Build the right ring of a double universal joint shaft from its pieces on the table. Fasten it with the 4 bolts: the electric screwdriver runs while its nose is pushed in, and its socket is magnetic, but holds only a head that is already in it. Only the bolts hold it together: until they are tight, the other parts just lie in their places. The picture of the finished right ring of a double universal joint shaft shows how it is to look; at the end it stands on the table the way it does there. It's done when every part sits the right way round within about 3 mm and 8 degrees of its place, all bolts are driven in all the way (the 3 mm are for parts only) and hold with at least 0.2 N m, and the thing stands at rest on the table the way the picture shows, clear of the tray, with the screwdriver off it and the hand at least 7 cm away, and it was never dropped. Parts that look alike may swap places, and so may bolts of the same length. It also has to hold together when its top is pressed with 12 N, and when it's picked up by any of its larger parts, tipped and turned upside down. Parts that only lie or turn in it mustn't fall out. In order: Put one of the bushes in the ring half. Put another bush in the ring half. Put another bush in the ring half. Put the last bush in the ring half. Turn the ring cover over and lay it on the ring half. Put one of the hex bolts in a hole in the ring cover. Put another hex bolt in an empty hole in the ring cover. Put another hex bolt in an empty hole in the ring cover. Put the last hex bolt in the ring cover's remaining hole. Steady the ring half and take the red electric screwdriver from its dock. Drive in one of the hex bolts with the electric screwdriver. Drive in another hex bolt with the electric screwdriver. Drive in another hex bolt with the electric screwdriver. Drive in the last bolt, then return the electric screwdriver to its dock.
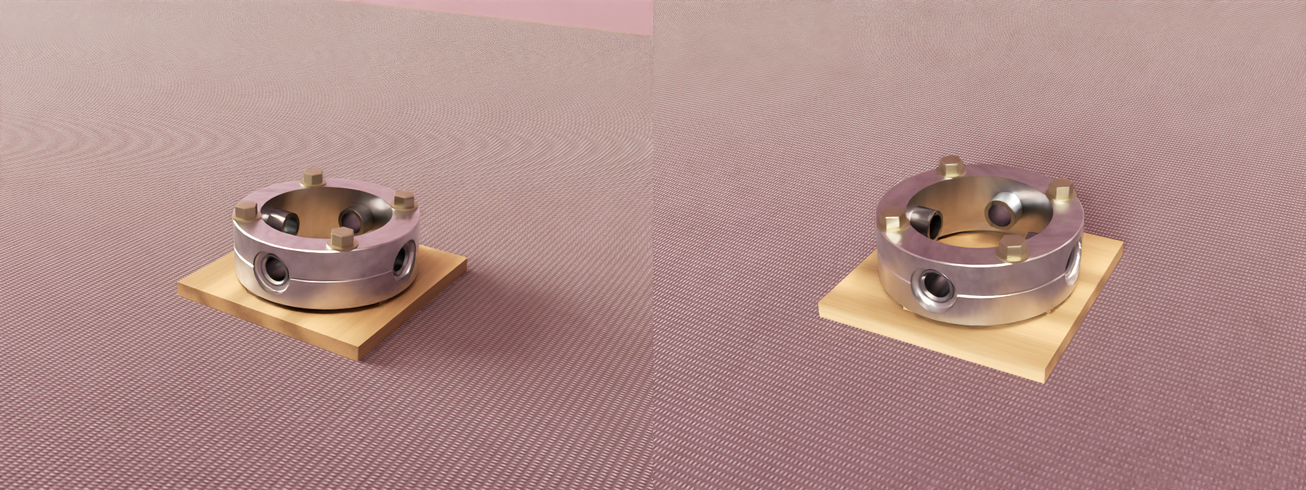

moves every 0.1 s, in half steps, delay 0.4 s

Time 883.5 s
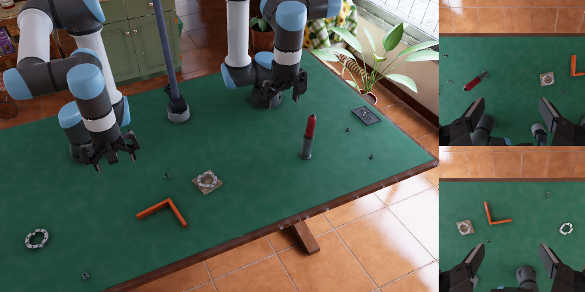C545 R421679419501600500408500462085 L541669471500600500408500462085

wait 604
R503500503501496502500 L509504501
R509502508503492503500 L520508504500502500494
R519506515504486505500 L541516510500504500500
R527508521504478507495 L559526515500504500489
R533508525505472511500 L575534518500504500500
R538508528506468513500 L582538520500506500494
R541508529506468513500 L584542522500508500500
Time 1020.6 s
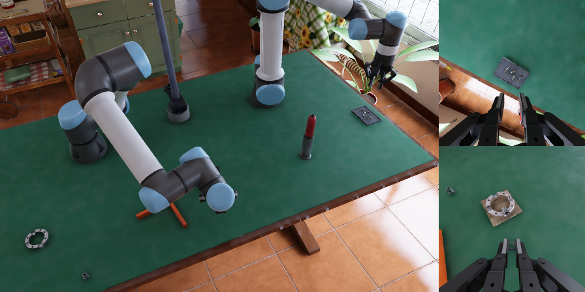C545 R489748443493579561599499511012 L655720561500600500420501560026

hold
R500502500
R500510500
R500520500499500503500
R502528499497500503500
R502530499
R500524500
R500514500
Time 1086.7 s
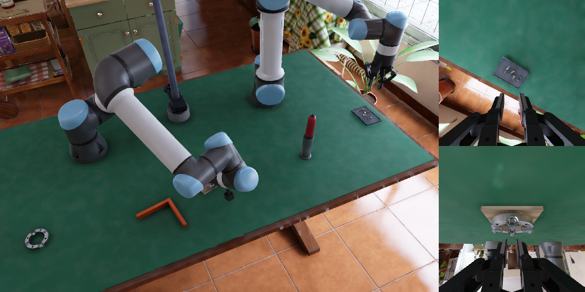C545 R479747468454563562420500440016 L655720561500600500420500560026

hold
hold
hold
hold
hold
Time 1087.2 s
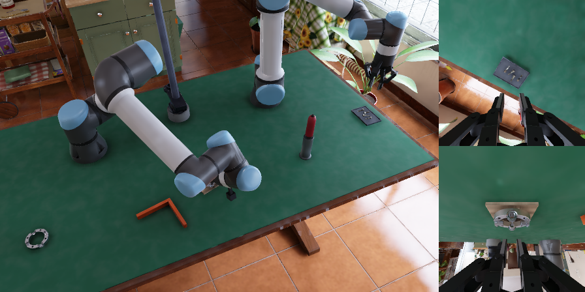C545 R480744466453562563420500440016 L655720561500600500420500560026

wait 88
R496500495499498498500 L493500498
R489500487499498496504 L480498496499500503504
R480500469499498490500 L460492492495498504500
R470500451499498484503 L438488488491496505503
R459500435501498477500 L417482482490494507500
R451502425500496473504 L407480479490492509504
R443502419500496473500 L400478475488492510500
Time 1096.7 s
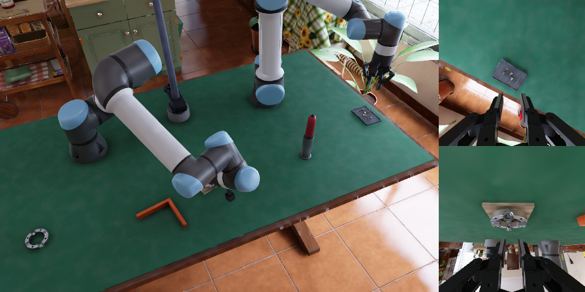C545 R479744464454564562421502439020 L651720560499600499420500560030

R438500421500496473505 L396478476487492511503
R432498425498494473500 L396478476487492511500
R429498428494494475504 L395476474487492511504
R426502431492494475500 L396478470487492511500
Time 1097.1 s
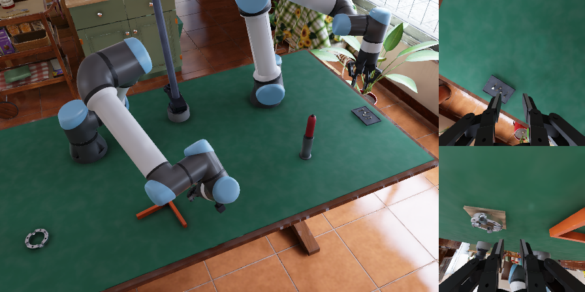C545 R469744449465571561424516438028 L633716556495599491417501556037

R423502436492492475505 L397482467485492511504
R420498437492492475500 L400484462485492511500
R420498439491492478504 L406484460487494511504
R416496445489490478500 L407484458487494511500
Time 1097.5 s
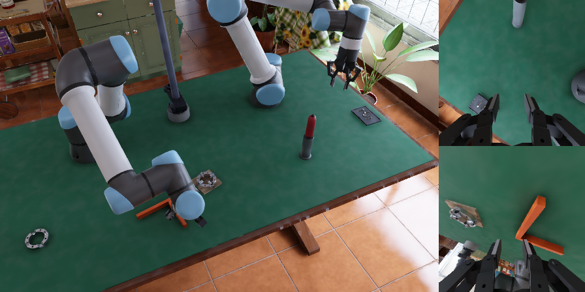C545 R454744432478577559431530435036 L610711550490598481414501551043

R410496448488490481505 L404484455484492509503
R408496453486490483500 L403486451484492509500
R405498458486490483505 L402488447484492509504
R408498466484490484500 L404488446484492509500
